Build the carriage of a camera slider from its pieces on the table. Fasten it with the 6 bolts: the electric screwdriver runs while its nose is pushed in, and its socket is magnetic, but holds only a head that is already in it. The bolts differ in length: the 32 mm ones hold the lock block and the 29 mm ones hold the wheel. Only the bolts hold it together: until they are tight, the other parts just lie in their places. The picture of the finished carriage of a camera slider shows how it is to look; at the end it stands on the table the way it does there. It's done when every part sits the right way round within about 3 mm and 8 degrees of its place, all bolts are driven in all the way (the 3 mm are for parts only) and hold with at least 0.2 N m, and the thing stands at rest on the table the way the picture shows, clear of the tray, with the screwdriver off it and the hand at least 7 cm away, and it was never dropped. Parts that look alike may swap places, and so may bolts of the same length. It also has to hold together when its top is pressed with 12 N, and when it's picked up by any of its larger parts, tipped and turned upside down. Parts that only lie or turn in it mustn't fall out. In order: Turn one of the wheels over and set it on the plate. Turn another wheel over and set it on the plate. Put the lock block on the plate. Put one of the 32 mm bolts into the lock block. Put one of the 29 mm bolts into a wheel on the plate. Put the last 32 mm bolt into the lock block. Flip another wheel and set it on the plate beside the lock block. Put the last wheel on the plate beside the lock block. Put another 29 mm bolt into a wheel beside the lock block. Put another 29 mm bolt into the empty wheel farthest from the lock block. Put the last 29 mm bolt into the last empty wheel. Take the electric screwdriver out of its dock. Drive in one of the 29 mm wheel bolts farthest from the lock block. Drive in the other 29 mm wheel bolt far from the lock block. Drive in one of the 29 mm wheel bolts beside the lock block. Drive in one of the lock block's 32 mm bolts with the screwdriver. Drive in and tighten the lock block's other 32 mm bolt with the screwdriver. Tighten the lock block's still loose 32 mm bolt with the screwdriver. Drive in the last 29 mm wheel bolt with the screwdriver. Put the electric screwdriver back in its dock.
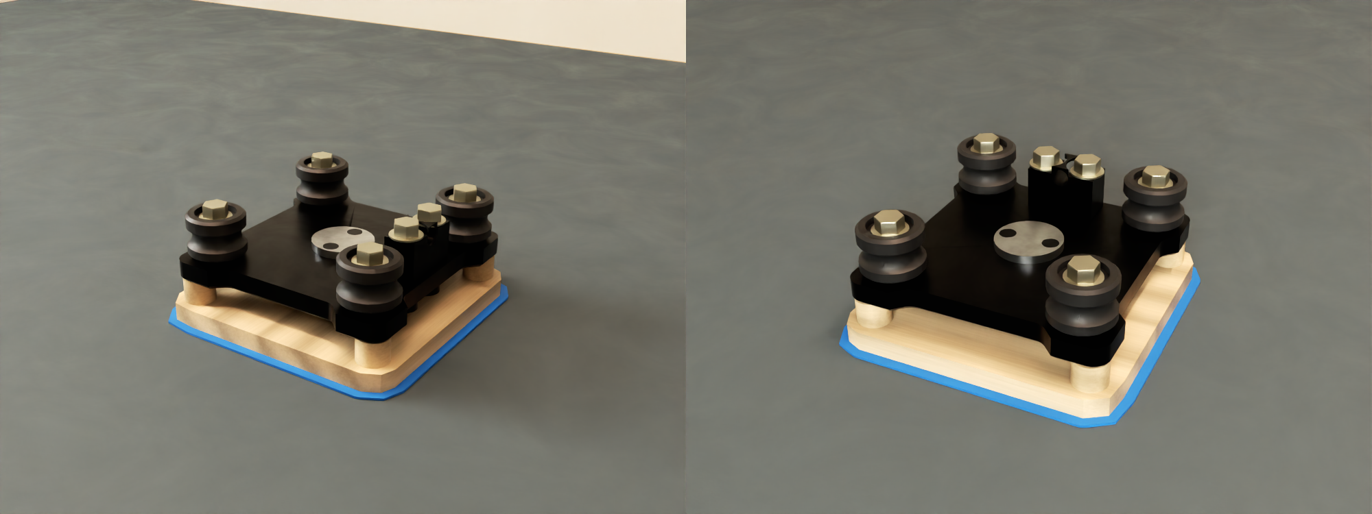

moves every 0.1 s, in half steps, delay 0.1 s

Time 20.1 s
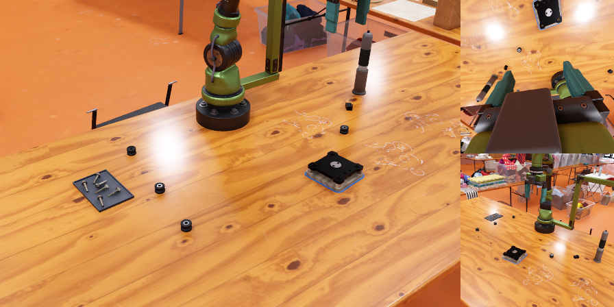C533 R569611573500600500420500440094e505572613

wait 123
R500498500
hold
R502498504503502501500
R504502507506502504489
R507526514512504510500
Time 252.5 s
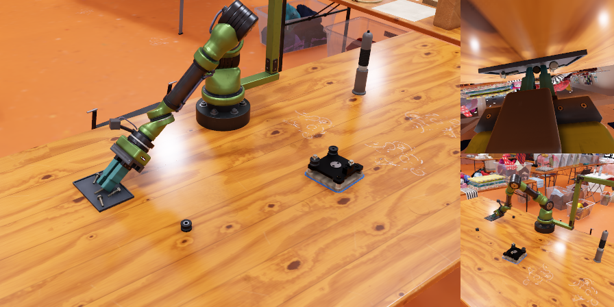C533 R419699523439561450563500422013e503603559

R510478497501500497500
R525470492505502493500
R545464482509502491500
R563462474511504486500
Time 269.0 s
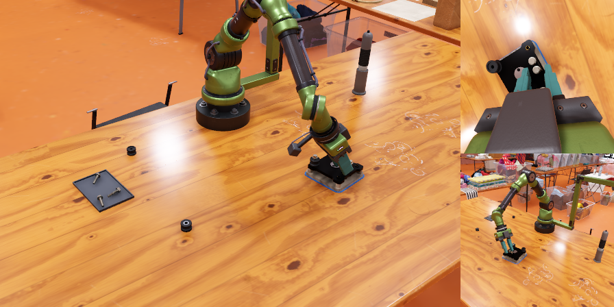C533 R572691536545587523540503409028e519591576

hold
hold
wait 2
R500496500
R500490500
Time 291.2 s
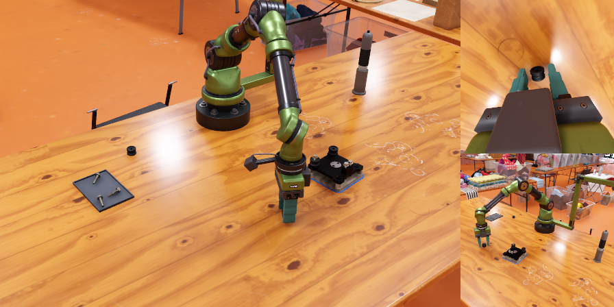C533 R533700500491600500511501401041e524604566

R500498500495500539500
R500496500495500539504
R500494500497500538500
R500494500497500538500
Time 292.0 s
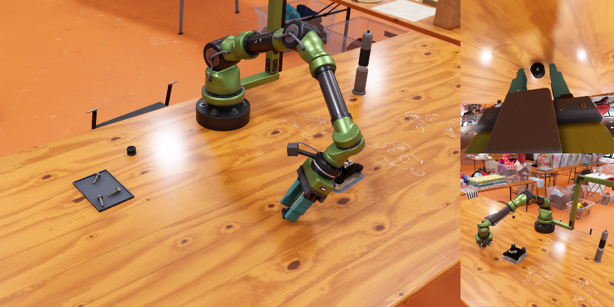C533 R533698500441580495510501401045e545621571

R500496500498498521500
R500498500499500512500
hold
hold
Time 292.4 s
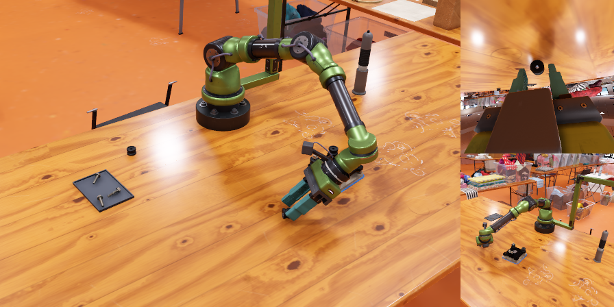C533 R533698501430571493511501401042e548626571

R502500499500500500500
hold
hold
hold
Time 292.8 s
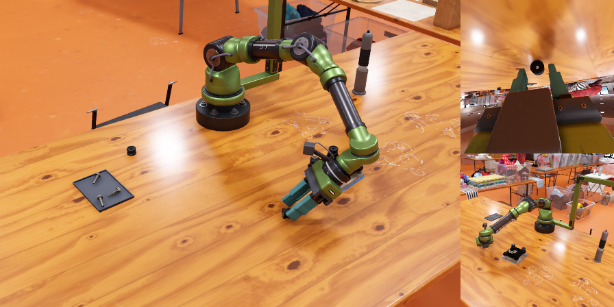C533 R533698500430571493511501401042e548626571

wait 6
R497502499
R497506499498500501497
R497508499498500501507
R499510498
R500510500
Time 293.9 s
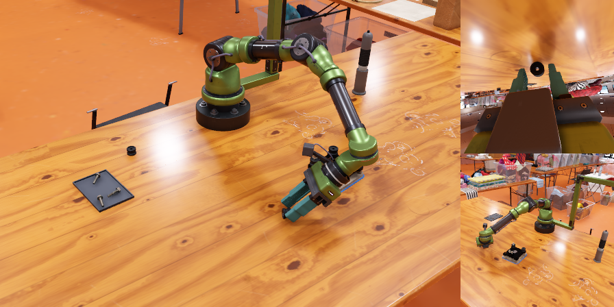C533 R532699500430571492511500401042e548627571

R500510500
R500510500
R500508500
R500500500
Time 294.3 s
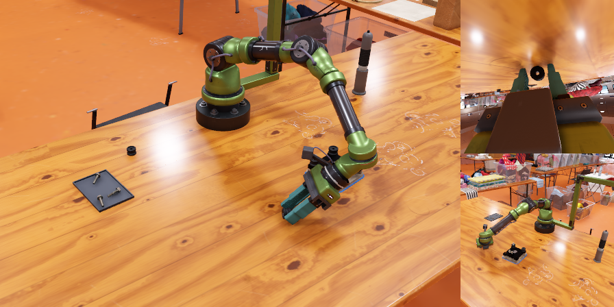C533 R532700500430571492511500401038e548628571

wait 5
R500500500500500500461
hold
hold
hold
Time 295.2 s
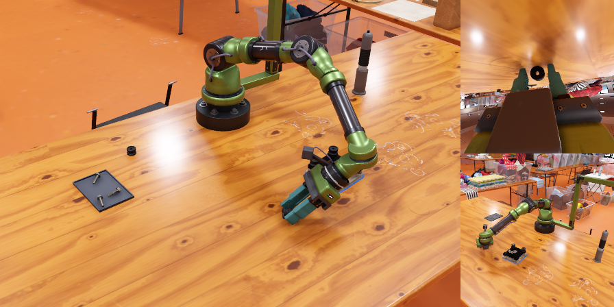C533 R532700500430571493511500401029e548627571

hold
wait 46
R500498500
R500496500
R501488502501500497500
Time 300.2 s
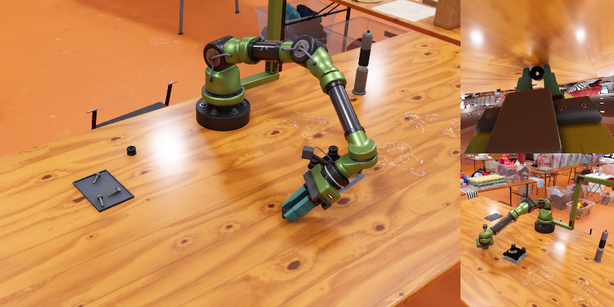C533 R532700500430571493511500401025e548627571

R505480504500500496500
R511476508501498488500
R518476513502498479500
R523480518503498471500
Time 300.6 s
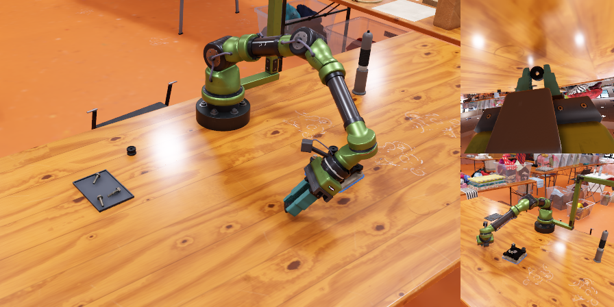C533 R535695502437577492512500401025e546619573

R524484521503498467500
R527488522505498466500
R527490522505498466500
R528490524507498465500
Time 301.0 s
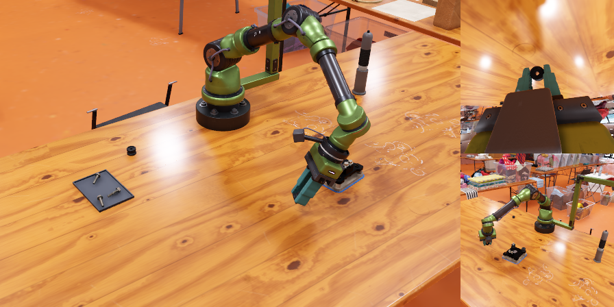C533 R541692507462592495514500401025e540607576

R529490526506496463500
R528492524504496464500
R528492524505498466500
R528492524507498465500
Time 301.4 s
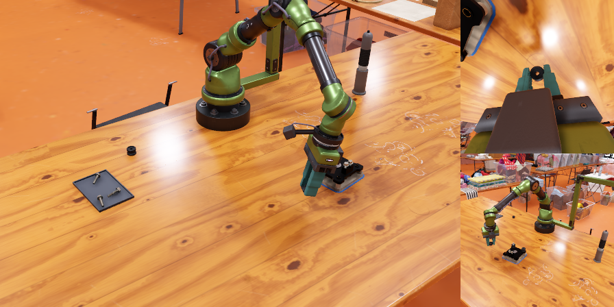C533 R547690512484599497516500401025e531597578

R529492526507496465500
R529492526505496466500
R528492524505498466500
R528492524507498465500
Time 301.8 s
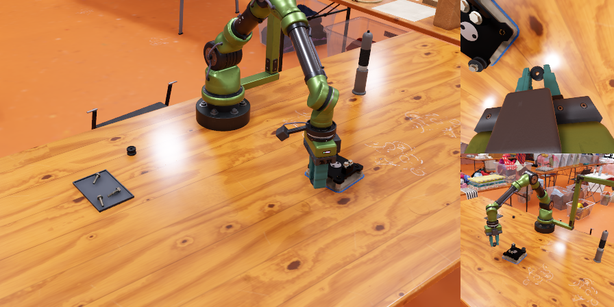C533 R553688518511599501518499402025e522591578

R528492524507496465500
R529492526507496465500
R529494526507498465500
R528494524507498465500
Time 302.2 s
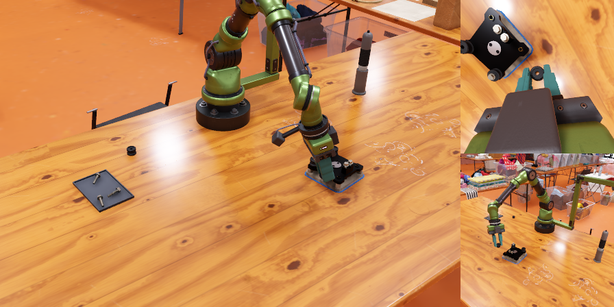C533 R559687523537593507520499402025e514588577

R526496525508496467500
R526496525510496466500e475504486
R526498525510496466500
R524504521507498470500
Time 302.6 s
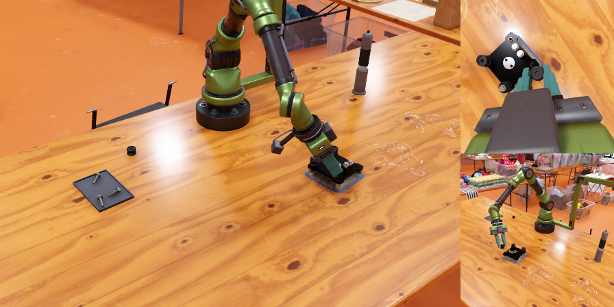C533 R565686529559580513523500403025e508589574

R520508517505498475500
R513514512503498485500
R505516506501500493500
R501514502501500497500
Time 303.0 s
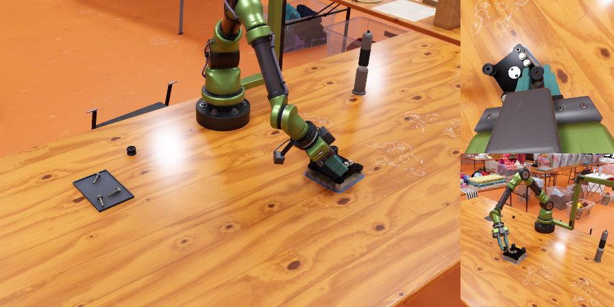C533 R568689531568571516524499403025e505592570

R498508501
R500502500
hold
hold
hold
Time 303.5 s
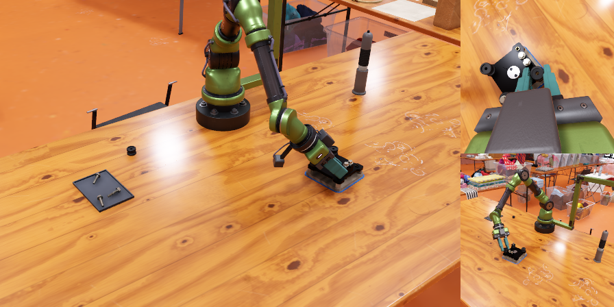C533 R568690531568571516524499403025e504592569

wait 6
R500502500
R501506502
R501506502
R501506502
R501506502
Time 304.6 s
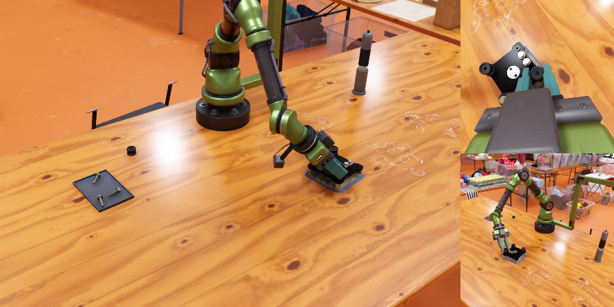C533 R568691531568571516524499403025e505593569

R501508502
R500508500
R500508500
R500508500
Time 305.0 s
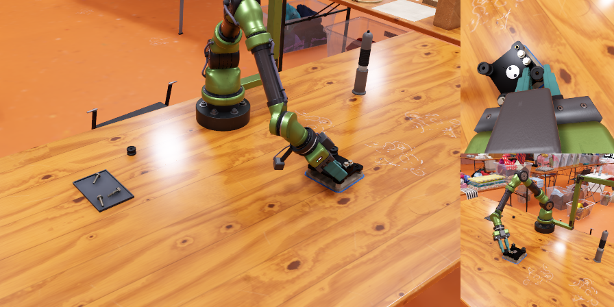C533 R569692532569571516524499403025e505594568

R500500500
hold
hold
hold
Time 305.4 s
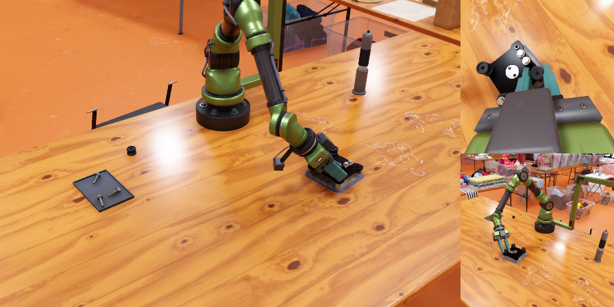C533 R569692532568571516524499403025e505594568

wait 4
R501502497
R501504497
R501502497
hold
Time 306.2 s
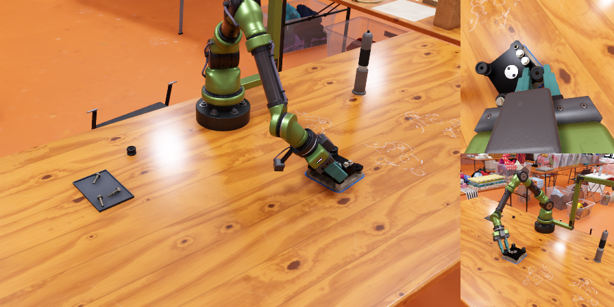C533 R569693531568571517524500403025e505594567

R502502499
R503502501
R501502502
hold
R499502503
R498502501
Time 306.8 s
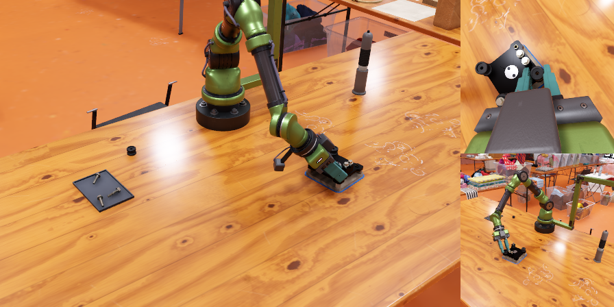C533 R569693531569571516524499403025e505594568

hold
R497502499
R496502497
R498502496
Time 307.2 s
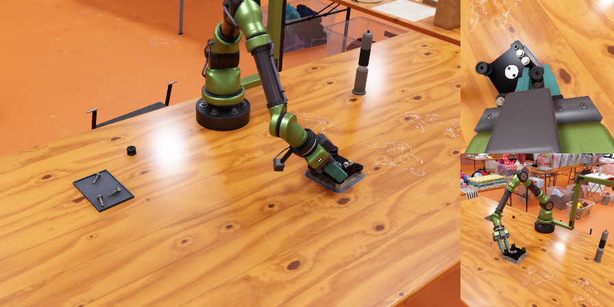C533 R569693531569571516524499403025e505594567

R501502497
hold
R500502500
hold
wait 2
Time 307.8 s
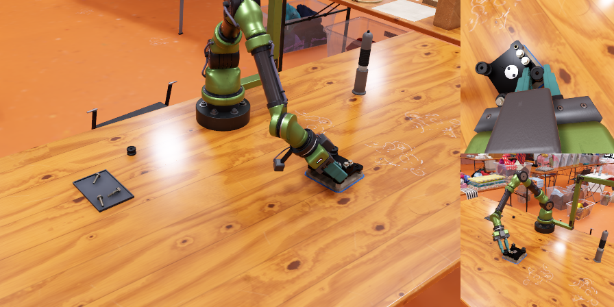C533 R569693531569571516524499403025e505594567

hold
hold
R500502500500500500515
R500502500500500500509
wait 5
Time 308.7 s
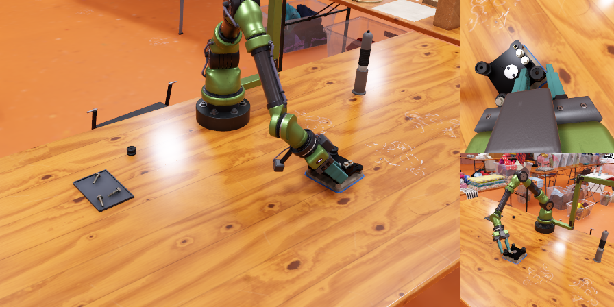C533 R569693531569571516524499403034e505594567

R500498500
R500492500
R500480500
R500472500
R500476500
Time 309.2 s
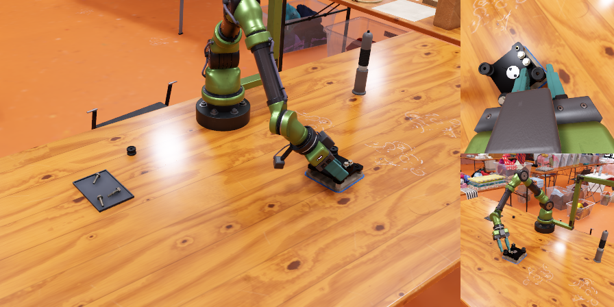C533 R569689531569571516524499403034e504592569

R500486500
hold
hold
hold
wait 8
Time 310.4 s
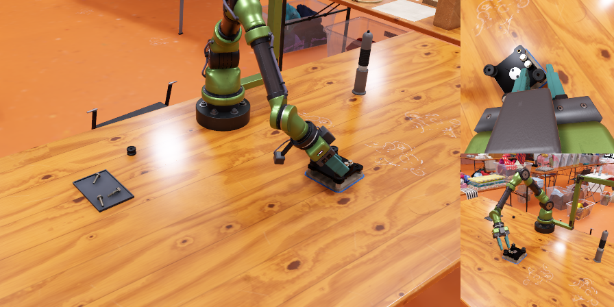C533 R569687531569571516524499403034e504591570

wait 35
R501498502
R500496500
R495488498500502500500
R486478494499504503503
R463472485498508505500
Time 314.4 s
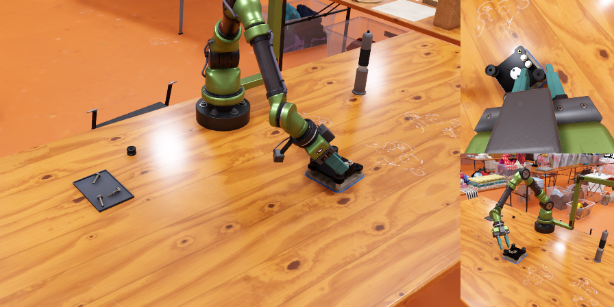C533 R567685531568571515522499403034e503589572

R438470476499514507507
R417474470499520512500
R408478469498522514510
R400482472498524514500
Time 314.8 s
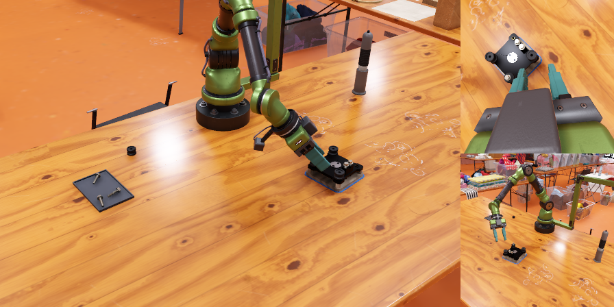C533 R550679525564577505509499400044e499584579

R396488477500524513504
R394492482501524515500
R394492487501524515504
R392494490503524514500
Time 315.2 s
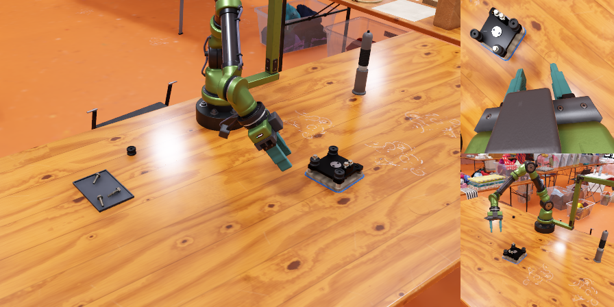C533 R524676520554584493488499401052e494580585

R390496496503526514503
R392498504504526516500
R395500509504526516504
R395502513506526515500
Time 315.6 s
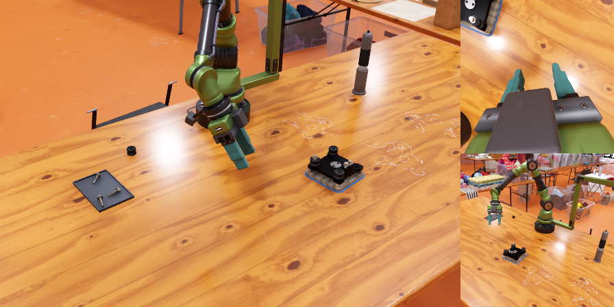C533 R503676521543589486470499405059e490578590

R396502520506526515504
R395504527506526515500
R396506533507526514500
R399508540509528513500
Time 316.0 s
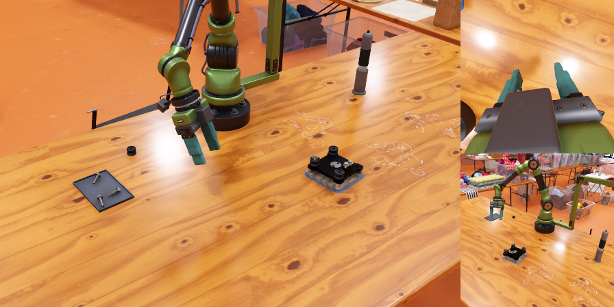C533 R480677527530594483452500412063e488576594

R401510544509528513500
R406514548509528513500
R411516554512528514505
R414516560512528514500
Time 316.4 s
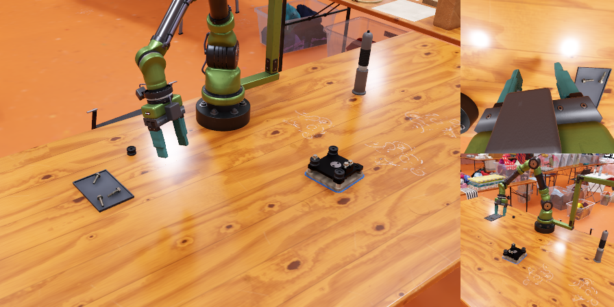C533 R459680537517597485434500425063e485576596

R417518567511528512500
R422522571513528512500
R426526576514528511497
R433532575514528511500e490508480
